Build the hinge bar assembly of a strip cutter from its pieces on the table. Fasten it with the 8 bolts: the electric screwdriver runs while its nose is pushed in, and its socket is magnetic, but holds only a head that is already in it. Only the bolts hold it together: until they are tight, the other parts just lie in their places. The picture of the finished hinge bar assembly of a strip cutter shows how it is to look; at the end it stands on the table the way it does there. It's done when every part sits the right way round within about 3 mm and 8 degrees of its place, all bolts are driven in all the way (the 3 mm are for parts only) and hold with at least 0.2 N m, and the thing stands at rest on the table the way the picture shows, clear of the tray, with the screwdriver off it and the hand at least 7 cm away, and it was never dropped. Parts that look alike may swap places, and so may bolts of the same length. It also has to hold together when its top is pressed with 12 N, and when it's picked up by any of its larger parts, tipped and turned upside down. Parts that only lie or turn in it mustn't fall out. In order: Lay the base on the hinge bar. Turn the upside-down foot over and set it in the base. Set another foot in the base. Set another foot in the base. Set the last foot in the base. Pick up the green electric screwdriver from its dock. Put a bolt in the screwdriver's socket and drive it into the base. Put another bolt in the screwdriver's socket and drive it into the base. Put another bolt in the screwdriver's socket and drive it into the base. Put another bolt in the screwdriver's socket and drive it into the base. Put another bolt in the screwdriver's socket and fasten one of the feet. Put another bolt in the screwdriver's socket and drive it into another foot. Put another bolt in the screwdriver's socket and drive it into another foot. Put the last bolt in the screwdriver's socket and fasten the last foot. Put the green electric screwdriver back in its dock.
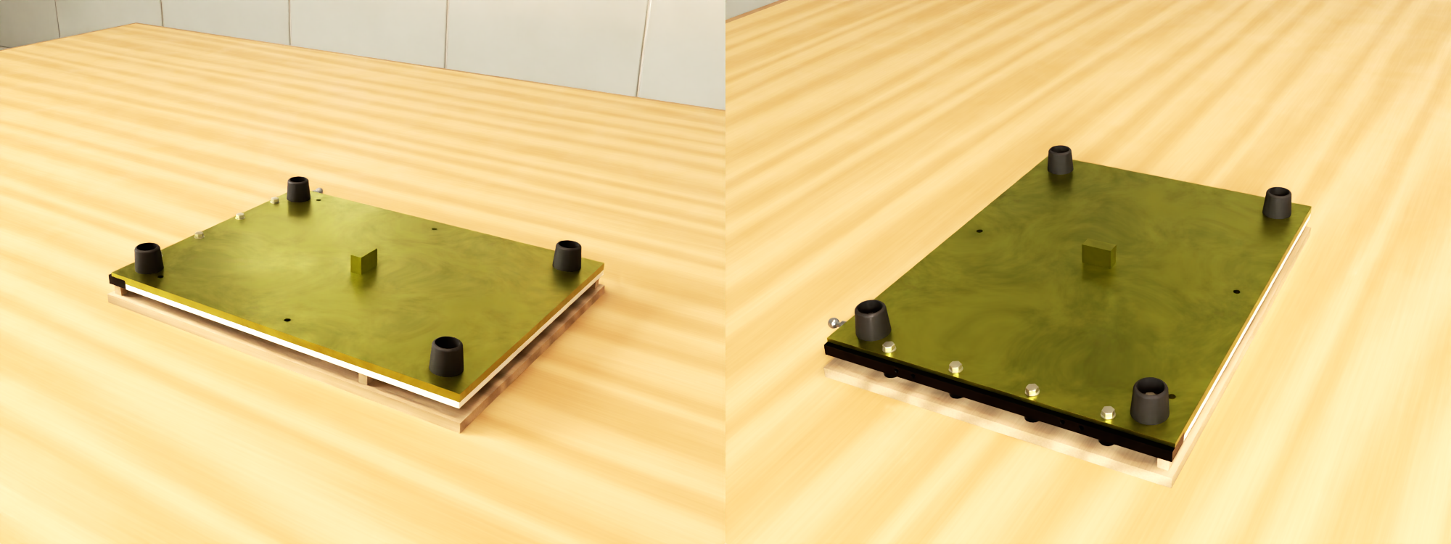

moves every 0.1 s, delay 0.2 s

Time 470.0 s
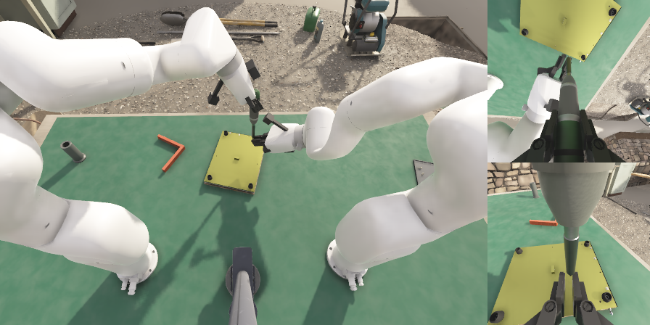C557 R511669383420552530535501594010e576558302 L508626386545589510480499598029e423558292

R520499492495502500500
R530497490491504500500
R538496488486505500503
R544497489482507499503
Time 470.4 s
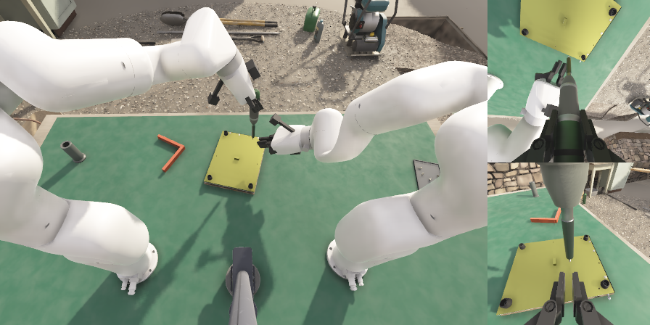C557 R520669380421554529538508592010e578557296 L508626386545589510480499598029e423558292

R547498490480509499503
R549501493479509499494
R552503495479510498500
R552504495479510497500 L499502504500499500500
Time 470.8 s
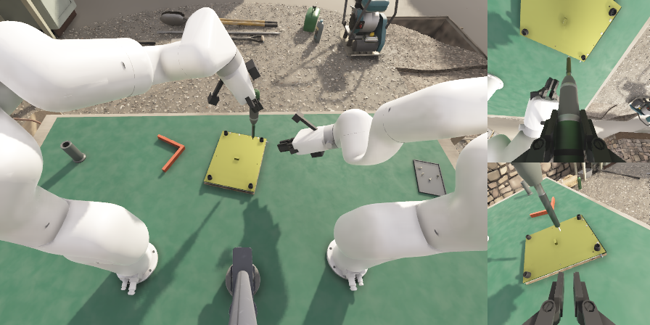C557 R540668376425562522550532581013e580557287 L508626386545589510480499598029e423558292

R554503495479511497500 L499505509
R554503495479512497500 L498510516500498500500
R554504496480512496500 L497513522500496500500
R553504496480512496500 L497519529500495500500
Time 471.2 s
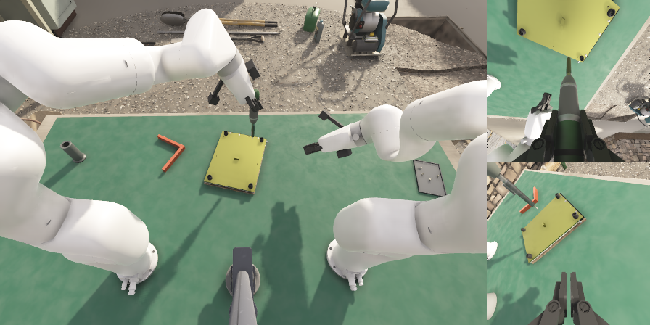C557 R562669374431571514564551558005e582557287 L508628390545589511478499598029e423558295

R553503497481513495500 L498523535500495500500
R553504497481513495500 L497525533500496500500
R553505495481514494500 L497525528500496500500
R552506494482514494500 L499520517
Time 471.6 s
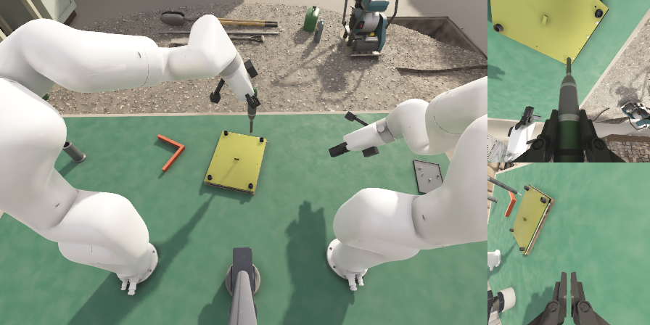C557 R585671372437578506576559528005e584557294 L506639404543589513471500596029e424561309

R555507496482514493500 L500517508500498500500
R555506496482514493500 L500512504
R551503497484514493500 L500508501
R552502497484515492500 L500504500
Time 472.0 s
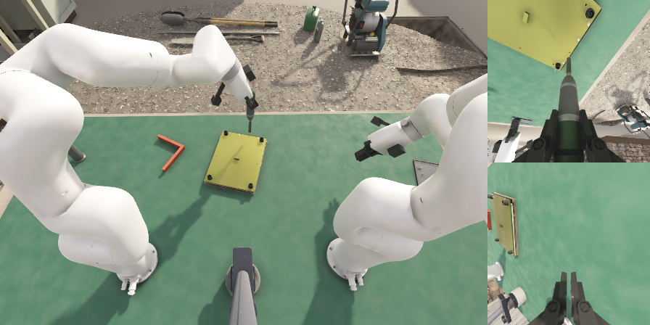C557 R608673369445584497584555496005e589559302 L506647409543589514468500595029e425564315

R552503495484516491500
R553503494485516491500
R553503495486516491500
R552504496486516490500
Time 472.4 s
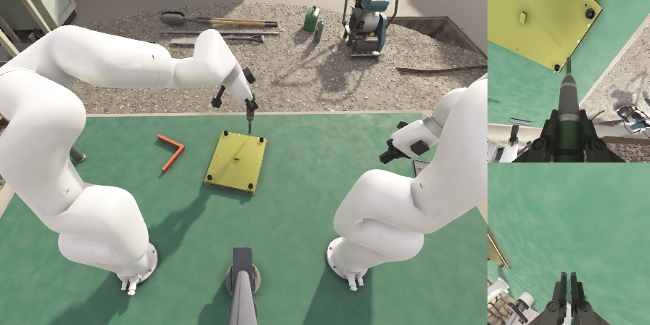C557 R631674367454588489585540464005e595562311 L506648409543589515468500595029e425564315

R551506496487516490500
R551507496487516490500
R548507495488515490500
R541510496491513491500
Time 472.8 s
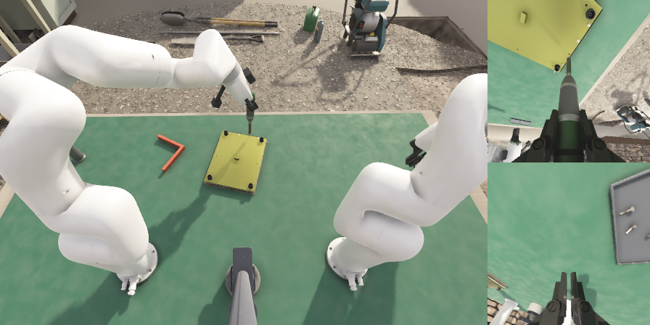C557 R653677365464591481576518438005e602567321 L506648409543589515468500595029e425564315

R534513496493511492500
R521517498495507494500
R512518500497503496500
R505516499
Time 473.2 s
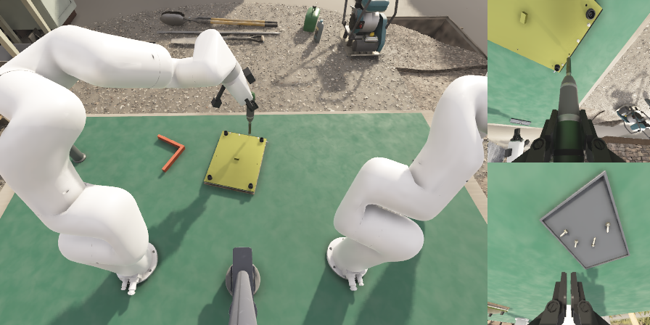C557 R668682364470592476566502425005e607574328 L506648409543589514468500595029e425564315

R501511499
R500505500
hold
R500500500
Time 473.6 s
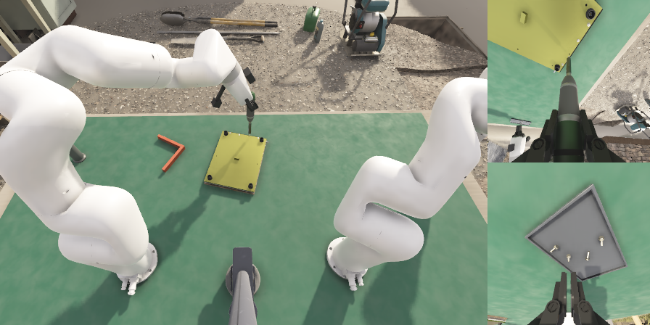C557 R669687363471592475566500425005e608576330 L506648409543589514468500595029e425564315

hold
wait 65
R500502500500501500500 L499500500
R500504499 L499501500
R499506499 L499502501
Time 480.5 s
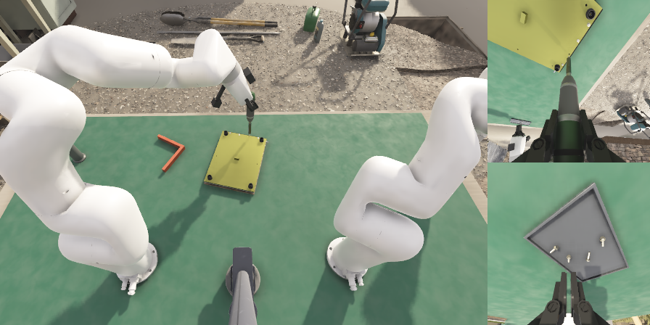C557 R669687364471593475565500424005e608576330 L506648409543589514468500595029e425564315

R499505499 L499501501
R499506499 L499501500
R500506499500501500500 L499501500
R499506500
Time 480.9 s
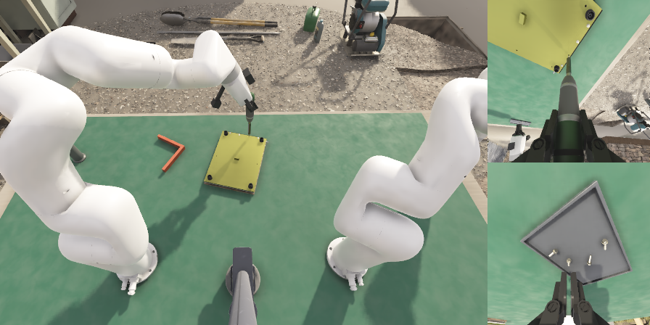C557 R669690363471593475565500424005e609576331 L506649409543589514468500595029e425564316

R499504500 L500501500
R499504500 L500502500
R500503500 L500503500
R500503500 L500502500
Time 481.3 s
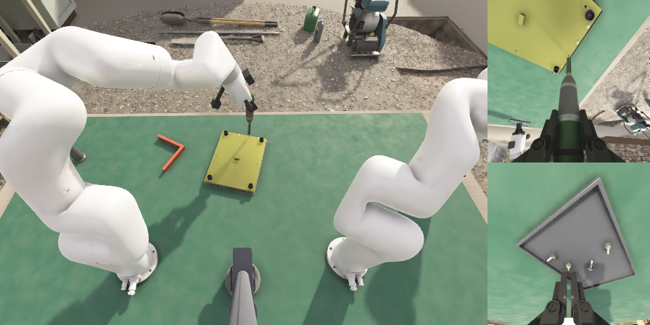C557 R668692363471593476565500424005e609577331 L506650409543589514468500595029e425564316

hold
R500502501 L500500500
R500502501
R500502500
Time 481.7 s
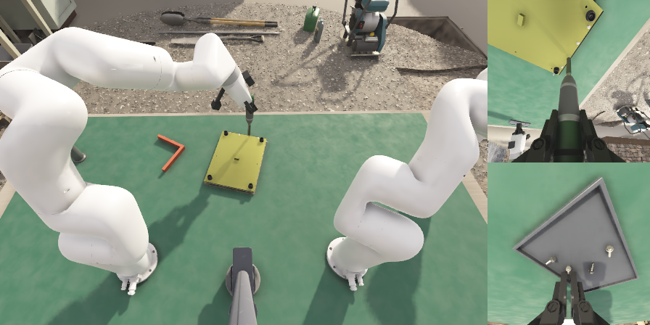C557 R668693363471593476565500424005e609578332 L506651409543589514468500595029e425564316

R501501500
hold
hold
hold
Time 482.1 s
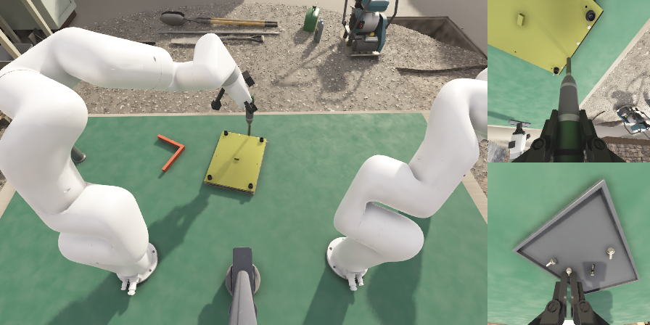C557 R669693363471593476565500424005e610578332 L506651409543589514468500595029e425564317

hold
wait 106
L499500500
L499502500
L499504500
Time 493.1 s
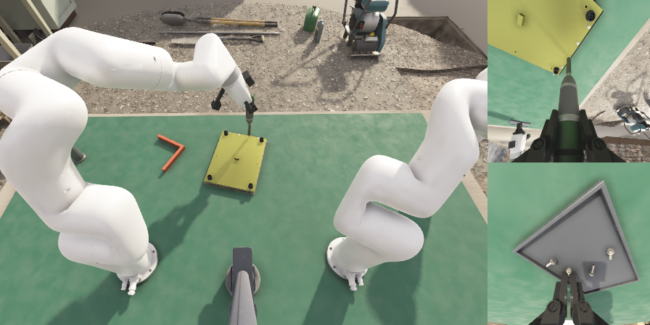C557 R669693363471593476565500424004e610578332 L506651409543589514468500595029e425564317

L499504500
L499503500
L500503500
L499504499
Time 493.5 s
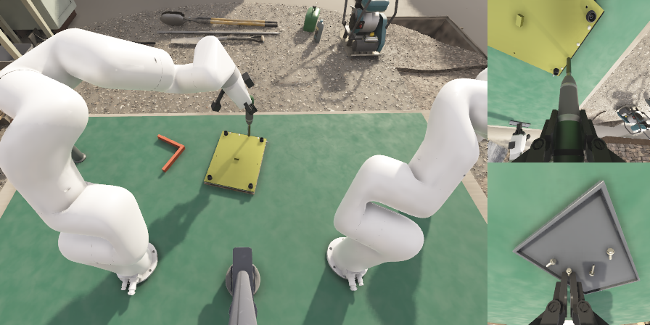C557 R669693363471593476565500424004e610578332 L505652409543589514469500595029e425564317

L499506499
L499507499
L499507499
hold
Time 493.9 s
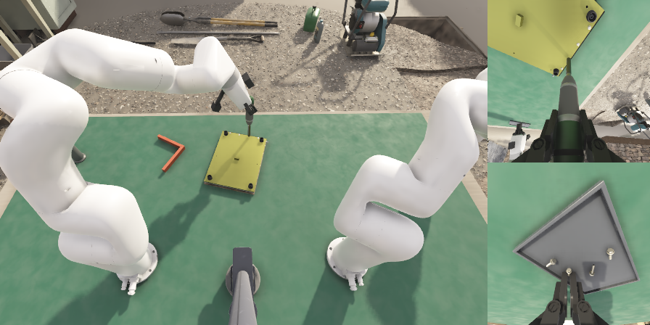C557 R669693363471593476565500424004e610578332 L505653409543589514468500595029e425565317

L499507499
hold
hold
L499506498
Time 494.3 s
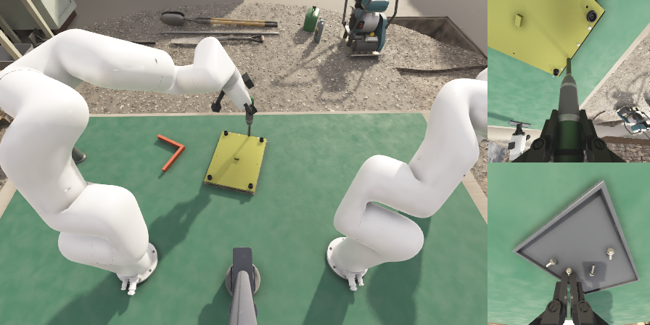C557 R669693363471593476565500424004e610578332 L505653409543589514468500595029e425565317

hold
hold
hold
hold
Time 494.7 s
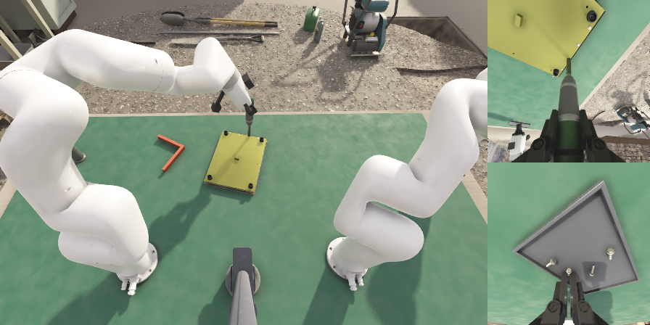C557 R669693363471593476565500424004e610578332 L505653409543589515468500595029e425564317

L499506499
hold
hold
L499506498
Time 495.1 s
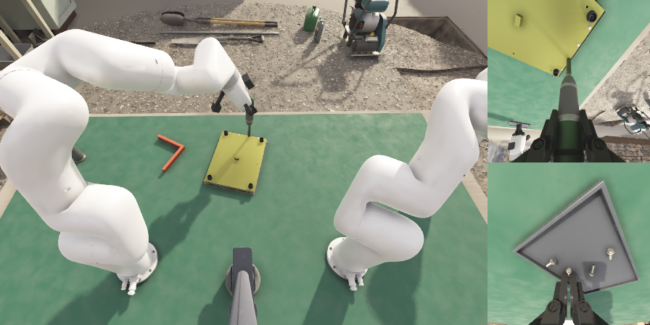C557 R669693363471593476565500424004e610578332 L505653409543589515468500595029e425565317

hold
hold
hold
hold
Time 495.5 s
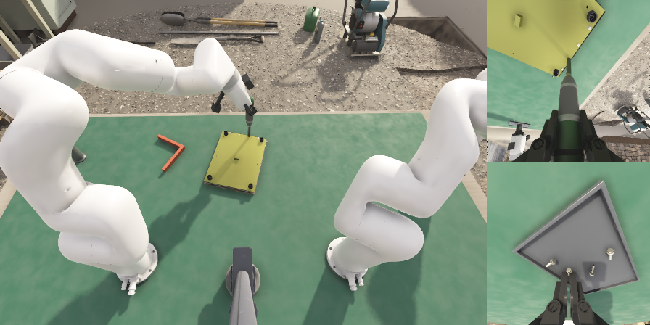C557 R669693363471593476565500424004e610578332 L505653409543589515468500595029e425564317

L500506498
hold
hold
L500507499
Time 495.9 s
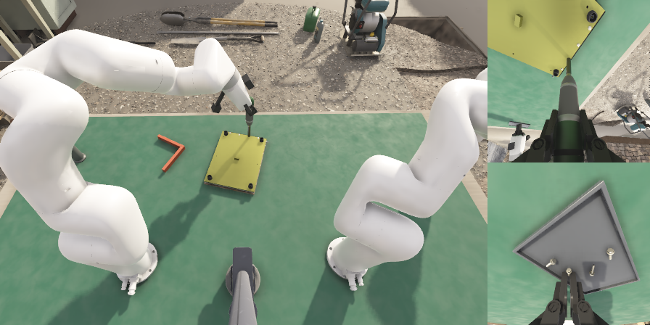C557 R669693363471593476565500424004e610578332 L506653409543589515468499595029e425564317

hold
hold
L499506498
L499506499
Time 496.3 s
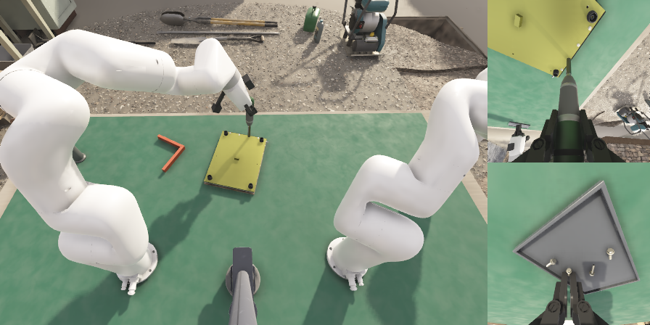C557 R669693363471593476565500424004e610578332 L506654409543589515468500595029e425565318

L499506499
hold
hold
hold
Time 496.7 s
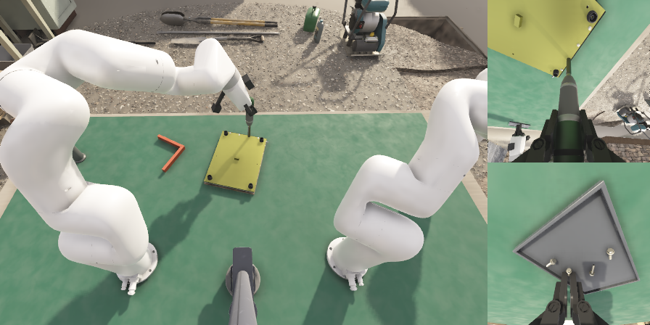C557 R669693363471593476565500424004e610578332 L505654409543589515468500595029e425565318

hold
L498506499
hold
hold
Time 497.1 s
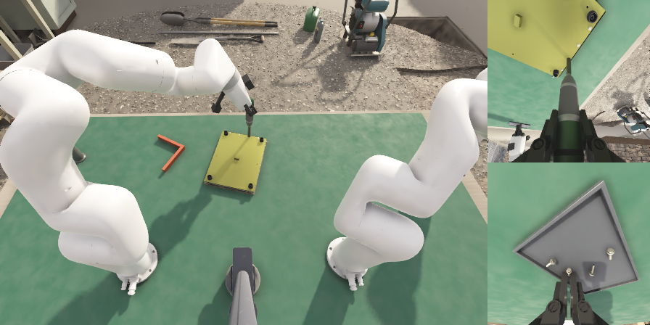C557 R669693363471593476565500424004e610578332 L505654409543589515468500595029e425565318

L499506499
hold
hold
L499506499
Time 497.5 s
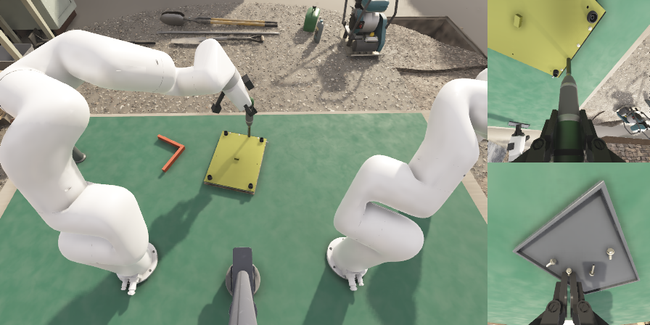C557 R669693363471593476565500424004e610578332 L505654409543589515467500595030e425565318

hold
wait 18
L499505499500499501500
L500504499500498501500
L500502499500497501500
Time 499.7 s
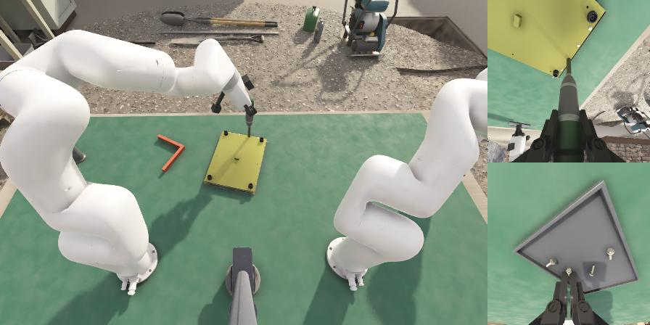C557 R669693363471593476565500424004e610578332 L505654409543589515468500595030e425565318

R500501500500500500495 L499501500500496500500
L499500500500497500500
L500499500500498500500
L500496500
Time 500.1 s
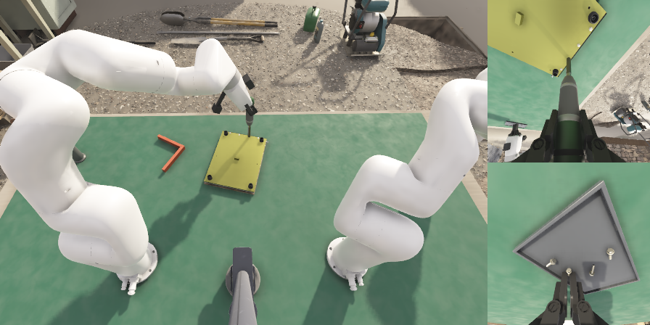C557 R669693363471593476565500424004e610578332 L505653409543589517464500593030e426564317

L500493501
L500488501
L499483500
L499486499
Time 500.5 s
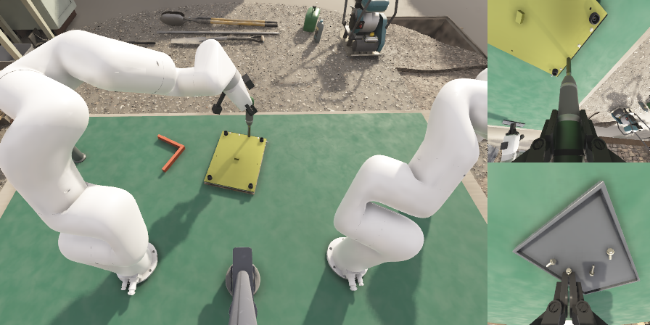C557 R669693363471593476565500424002e610578332 L505652409542589517463500593029e426564316

L500489500
R500498499 L500493501
R500495499
R500489500
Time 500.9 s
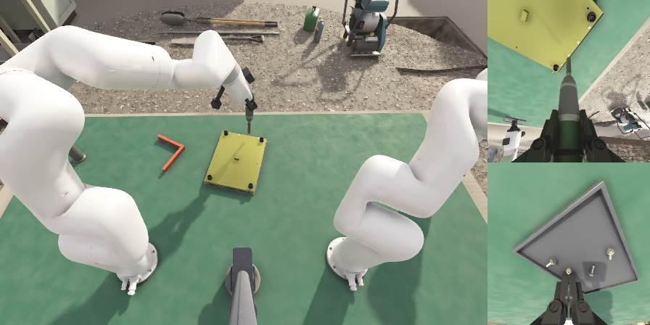C557 R669693363471593476565500424002e610578332 L505647409542589517463500593029e425563314

R499485501
R500484501
R501485500
R501487500
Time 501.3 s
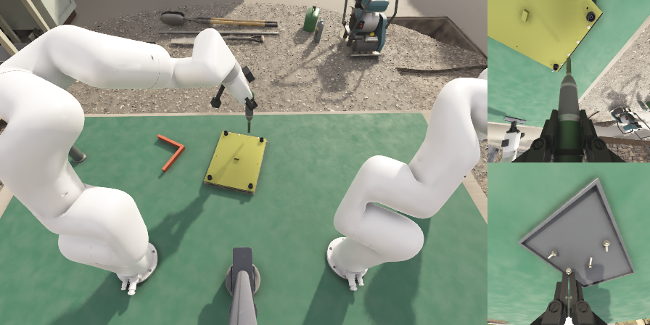C557 R668689363471593476565500424002e608575330 L505647409542589517463500593029e425563314

R500490500
R498495499
R499498500
hold
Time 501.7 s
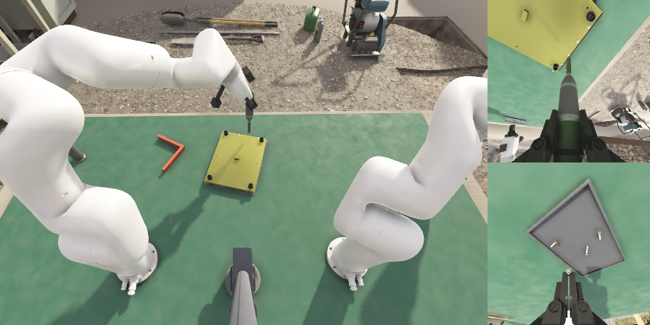C557 R668684363471593476565500424002e607574328 L505647409542589517463500593029e425563314

hold
hold
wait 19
R499497500501498501500 L500495499
R497492501502496503500 L501490498500501500500
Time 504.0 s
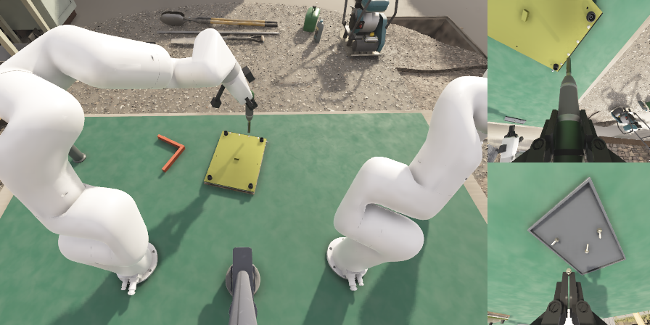C557 R668684363471593476565500424002e607574328 L505647409542589517463500593029e425563314

R490489503504492505500 L502481494500503500500
R480489504506487508500 L503475488500505500500
R467490504508483511500 L505469478500507500500
R459492504510480513500 L505471467500507500500
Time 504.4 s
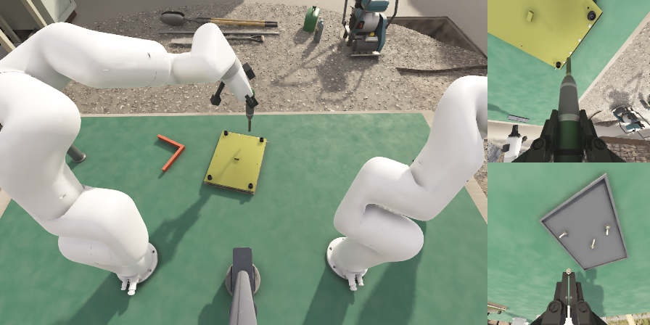C557 R664680364467592477573510433002e606572326 L506640406543589516467500594029e425562310

R451495506512478513500 L504475462500507500500
R449497509512479513500 L503480464500507500500
R446498510513479513500 L501486472499505500500
R445498508514479513500 L502490480500503500500
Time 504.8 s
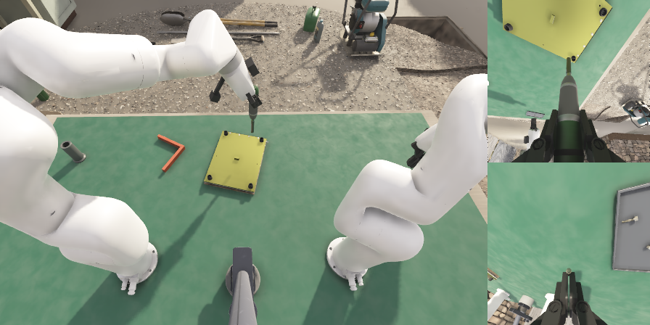C557 R644677367457588480586534462002e601567319 L508629392545589511477499597029e423558297

R447498508515481512500 L501495490500502501500
R446498508515481512500
R445499508516480512500
R444500510517480512500
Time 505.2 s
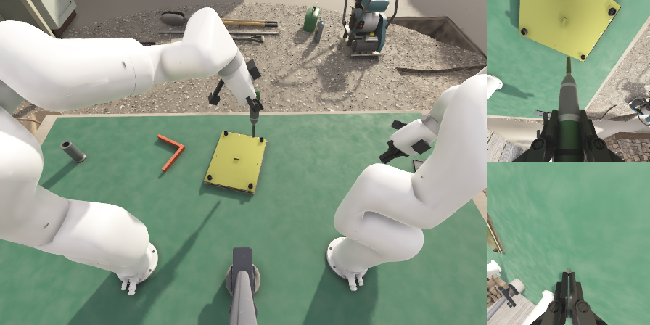C557 R620676370446583484584554498002e596563314 L509626386544589510480499598029e423558292

R445501510517482512500
R445500511518482511500
R448498511519483510500
R447498510519483511500
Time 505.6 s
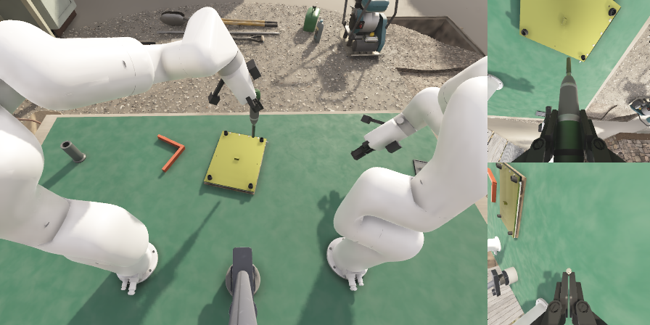C557 R596676375437576488569563536002e592561312 L509626386544589510480499598029e423558293

R448498508520484511500
R447499506520484510500
R445499505521484510500
R446500505522485509500
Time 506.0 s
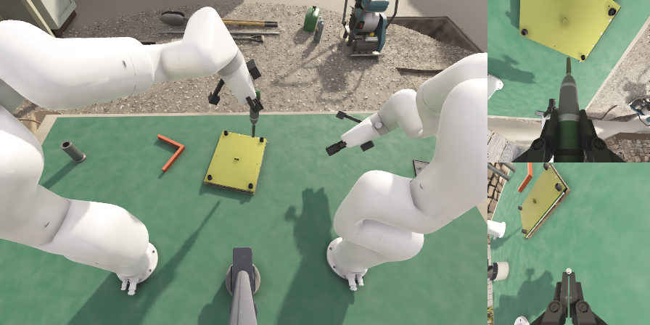C557 R573676378428569491546556569002e588561311 L509626386544589510480499598029e423558293

R448499508523486509500
R446498509523486509500
R448498509522487508500
R450498506522488508500
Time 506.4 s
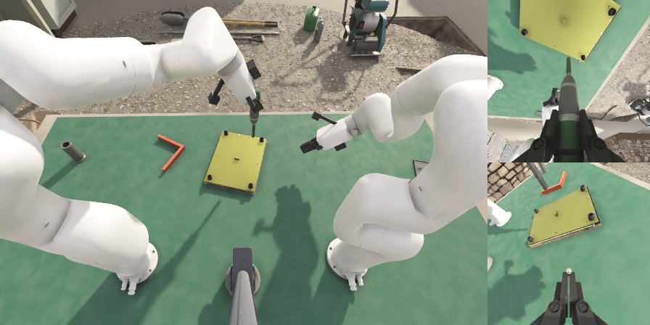C557 R550675381421561495521534592002e585561312 L509626386544589510480499598029e423558293

R452499505521490507500
R455499504517493506500
R459499504511495504500
R463499504506498502500
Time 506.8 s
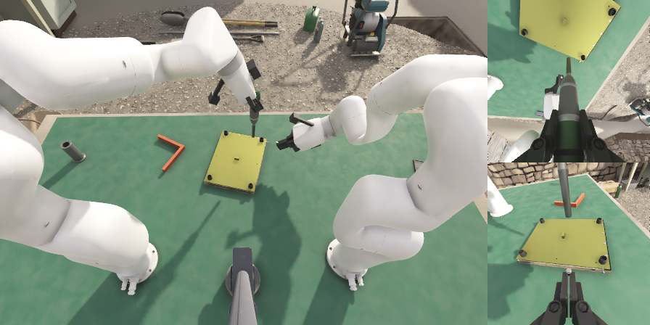C557 R529675384415553499503506600002e582562315 L509626386544589510480499598029e423558293

R468499503503499501500
R474500502
R482501502
R488501501
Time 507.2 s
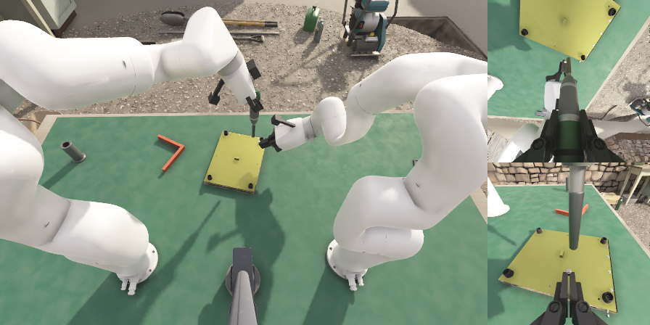C557 R515674385414551500500501600002e580563318 L509626386544589510480499598029e423558293

R494500501
hold
R500500500
hold
